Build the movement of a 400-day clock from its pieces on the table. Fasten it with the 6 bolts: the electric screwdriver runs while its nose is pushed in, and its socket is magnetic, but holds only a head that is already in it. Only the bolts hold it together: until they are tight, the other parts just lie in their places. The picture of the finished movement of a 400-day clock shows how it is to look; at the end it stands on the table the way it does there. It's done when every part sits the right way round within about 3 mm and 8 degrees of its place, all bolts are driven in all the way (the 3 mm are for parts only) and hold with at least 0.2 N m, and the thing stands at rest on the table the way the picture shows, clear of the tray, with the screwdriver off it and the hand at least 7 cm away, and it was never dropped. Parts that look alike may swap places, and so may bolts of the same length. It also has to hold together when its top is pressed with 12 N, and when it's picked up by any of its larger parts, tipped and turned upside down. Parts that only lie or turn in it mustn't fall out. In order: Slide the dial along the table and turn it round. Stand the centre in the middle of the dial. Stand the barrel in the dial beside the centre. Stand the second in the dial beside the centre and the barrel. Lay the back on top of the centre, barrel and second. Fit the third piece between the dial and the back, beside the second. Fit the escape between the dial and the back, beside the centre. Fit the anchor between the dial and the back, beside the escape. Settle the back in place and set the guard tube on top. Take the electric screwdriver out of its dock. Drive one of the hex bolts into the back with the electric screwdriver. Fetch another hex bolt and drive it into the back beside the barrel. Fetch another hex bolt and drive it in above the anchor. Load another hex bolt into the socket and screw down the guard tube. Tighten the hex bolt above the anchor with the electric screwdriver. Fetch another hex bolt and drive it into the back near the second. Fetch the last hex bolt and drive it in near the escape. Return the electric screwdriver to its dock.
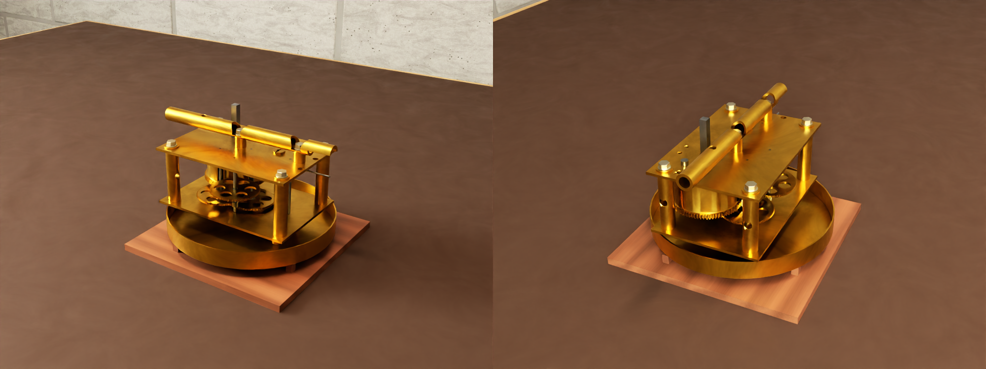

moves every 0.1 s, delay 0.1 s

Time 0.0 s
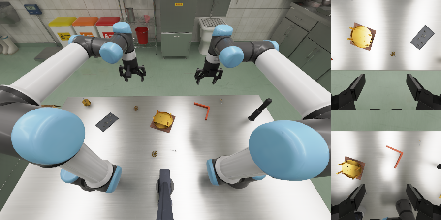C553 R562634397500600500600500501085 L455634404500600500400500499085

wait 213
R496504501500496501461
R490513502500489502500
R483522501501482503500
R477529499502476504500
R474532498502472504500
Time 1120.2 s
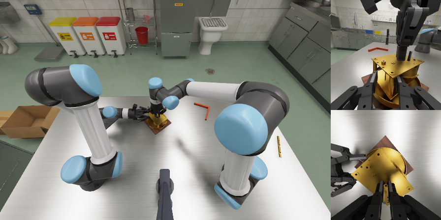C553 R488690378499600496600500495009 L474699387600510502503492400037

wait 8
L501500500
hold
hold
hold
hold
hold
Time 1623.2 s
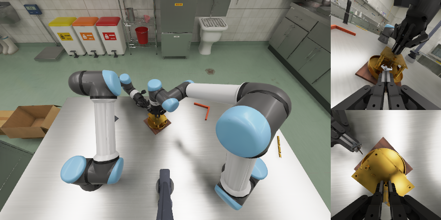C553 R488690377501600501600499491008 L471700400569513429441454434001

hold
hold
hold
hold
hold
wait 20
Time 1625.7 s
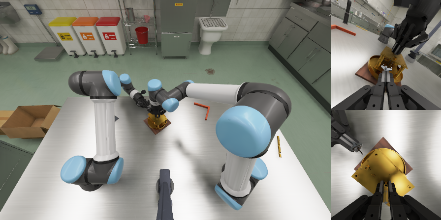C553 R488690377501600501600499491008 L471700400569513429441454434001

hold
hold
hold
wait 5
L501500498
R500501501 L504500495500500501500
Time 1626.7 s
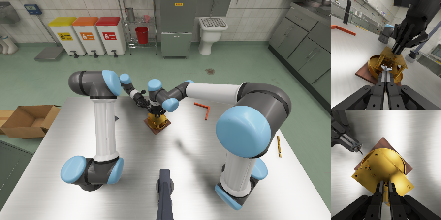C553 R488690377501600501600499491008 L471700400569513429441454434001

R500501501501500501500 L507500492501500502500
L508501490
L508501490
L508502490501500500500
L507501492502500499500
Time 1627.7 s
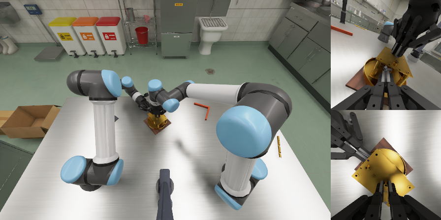C553 R488690377500600502600500491008 L477701393569516430441458432001

hold
hold
hold
hold
hold
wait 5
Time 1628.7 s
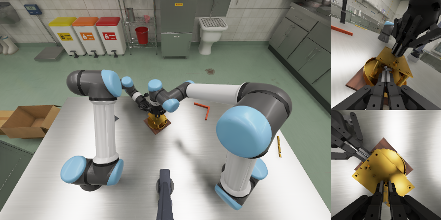C553 R488690377500600502600500491008 L477701393569516430440458432001

hold
hold
hold
hold
hold
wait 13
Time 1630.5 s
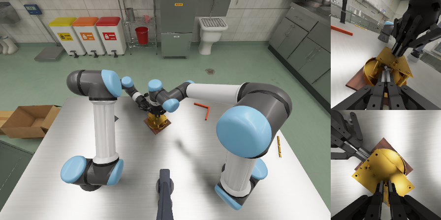C553 R488690377500600502600500491008 L477701393569516430440458432001

hold
hold
hold
hold
hold
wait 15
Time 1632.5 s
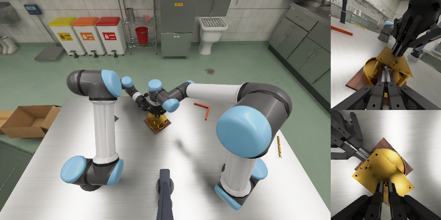C553 R488690377500600502600500491008 L477701393569516430440458432001

hold
hold
hold
hold
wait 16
L500501500
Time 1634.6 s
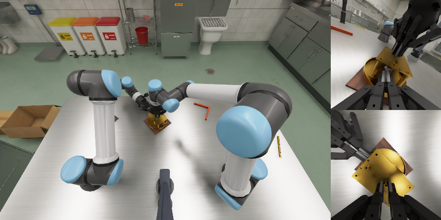C553 R488690377500600502600500491008 L477701393569516430440458432001

L501502499500501500500
L501502499
hold
L500502499
hold
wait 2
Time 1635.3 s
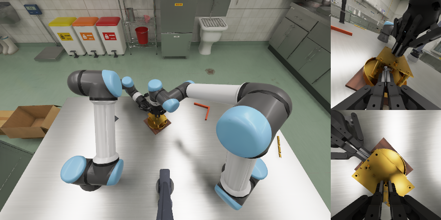C553 R488690377500600502600500491008 L477701393569516429440458432001

hold
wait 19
L500501498501499499500
hold
L500501498500499500500
L501501498501500502500
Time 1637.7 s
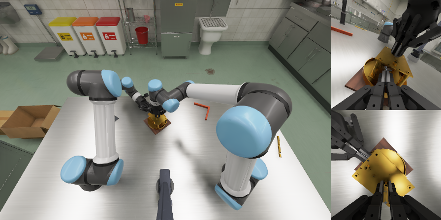C553 R488690377500600502600500491008 L477701393570516430440459431001

hold
L501501499501501501500
L501501499499501499500
hold
hold
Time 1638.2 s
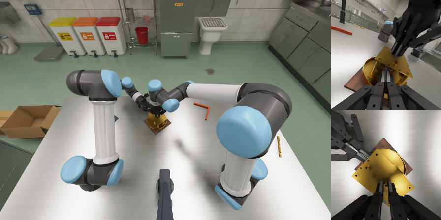C553 R488690377500600502600500491008 L477701392569516430440458432001

hold
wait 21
L500501499
hold
hold
hold
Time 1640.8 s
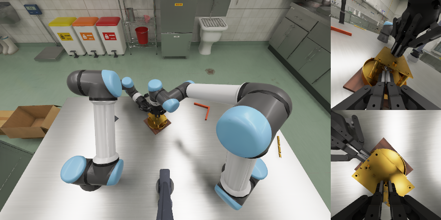C553 R488690377500600502600500491008 L478701392569516429440458432001

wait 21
L501501499
hold
L501501499500500501500
hold
hold
hold
hold
hold
hold
hold
hold
hold
hold
hold
hold
hold
hold
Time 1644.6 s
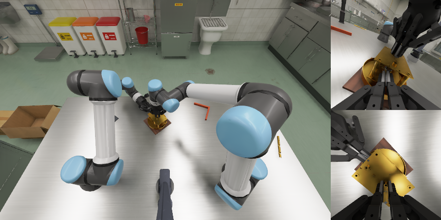C553 R488690377500600502600500491008 L478701392569516429440458432001

hold
hold
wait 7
L499500500
hold
L500499501
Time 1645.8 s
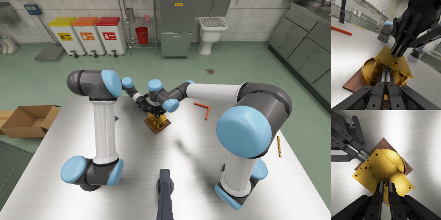C553 R488690377500600502600500491008 L478701392569516429440458432001

L499499502501500500500
L498499503
hold
L499500501
hold
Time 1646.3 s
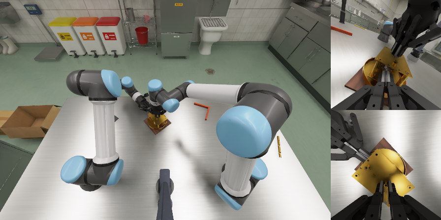C553 R488690377500600502600500491008 L477701393569517430440458431001

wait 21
L501501500
L501503500
hold
hold
hold
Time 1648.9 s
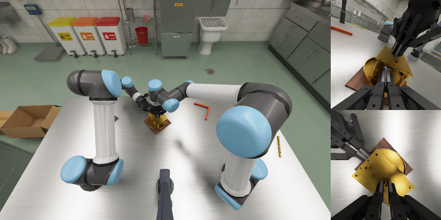C553 R488690377500600502600500491008 L477701393569516430440458432001

hold
hold
hold
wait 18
L500501499
L500501499501500499500
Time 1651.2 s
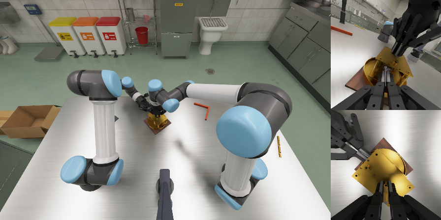C553 R488690377500600502600500491008 L477701393569516430440458432001

L501501498
L501502498500501500500
L501502498
L501502498500500500500
hold
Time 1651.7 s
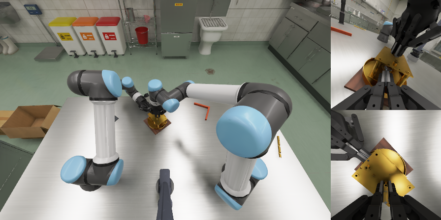C553 R488690377500600502600500491008 L477701392569516429439459432001

hold
hold
hold
hold
hold
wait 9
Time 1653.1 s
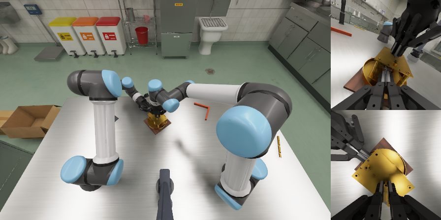C553 R488690377500600502600500491008 L477701392569515429439459432001

hold
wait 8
L500502499500500501500
L501502499500501502500
hold
hold
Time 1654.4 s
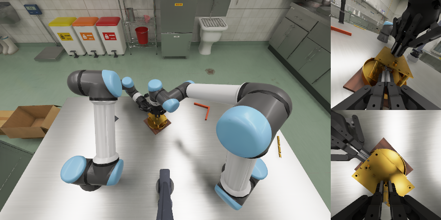C553 R488690377500600502600500491008 L478701392568516429440458432001

L500501498500500500500
hold
hold
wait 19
L500502499501500500500
L501501499
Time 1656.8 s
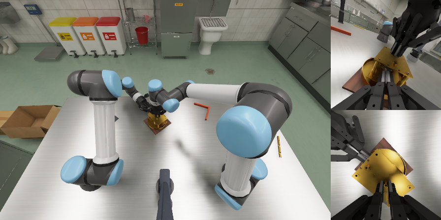C553 R488690377500600502600500491008 L478701392569516429440458432001

hold
hold
hold
hold
hold
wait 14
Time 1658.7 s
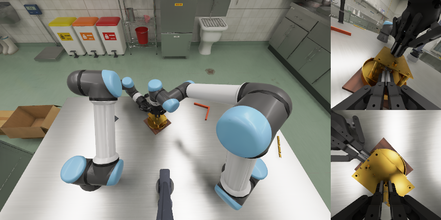C553 R488690377500600502600500491008 L478701392569516429439458432001

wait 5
L500501500
L500500500
hold
L500499501
L499499504
L499499505500499500500
hold
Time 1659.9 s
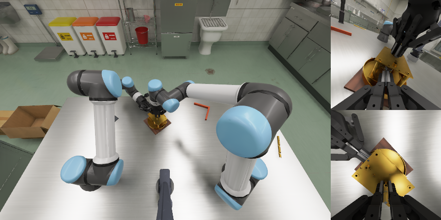C553 R488690377500600502600500491008 L477701393569516429440458432001

hold
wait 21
L500501500
L500503500501500499500
hold
hold
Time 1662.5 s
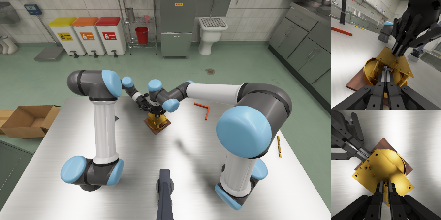C553 R488690377500600502600500491008 L478701393569516430440459431001

hold
hold
hold
hold
hold
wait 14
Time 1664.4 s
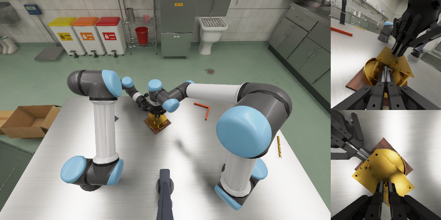C553 R488690377500600502600500491008 L477701393569516430440459431001

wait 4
L501501499500501501500
hold
L501501499500500501500
L501501498500499500500
L501501497501499499500
hold
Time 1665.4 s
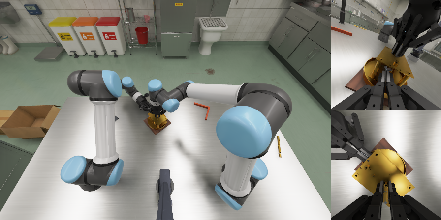C553 R488690377500600502600500491008 L478701393569516430440459432001

L500502498500499499500
hold
hold
hold
hold
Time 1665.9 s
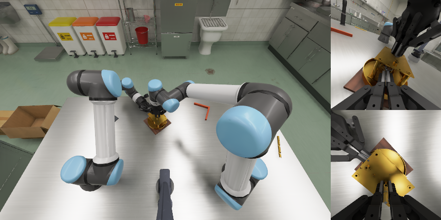C553 R488690377500600502600500491008 L478701392570515430440460431001

hold
hold
hold
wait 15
L500500500501501501500
L501499500504502502500
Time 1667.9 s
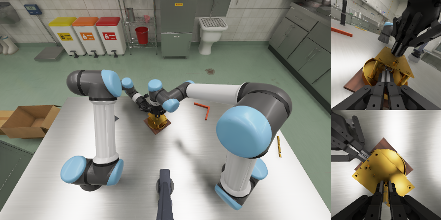C553 R488690377500600502600500491008 L478701392570515430440460431001

L501499499507504503500
L501499499509505503500
L501499499508505503500
L501500499506507503500
L501500500504508503500
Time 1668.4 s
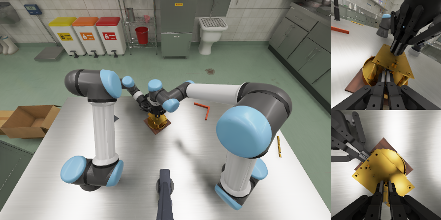C553 R488690377500600502600500491008 L478701392564526428437465431001

L502500500503509503500
L502500500502510503500
L502500500502510502500
L502500500501509502500
L501500500501505501500
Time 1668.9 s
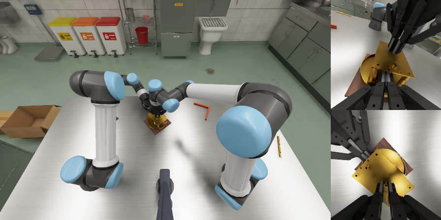C553 R488690377500600502600500491008 L479700391550533420428466440001

L501500500500502500500
hold
R500501500 L500501500
hold
hold
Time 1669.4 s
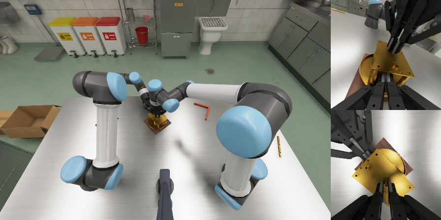C553 R488690377500600502600500491008 L480700392546534418425465444001

hold
hold
hold
hold
hold
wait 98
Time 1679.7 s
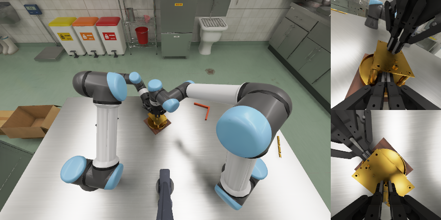C553 R488690377500600502600500491008 L480700392546534418425465444001

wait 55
L500500499501501500500
L501500499503503500500
L501500498504504499500
L501500498505503499500
L500500498505502499500
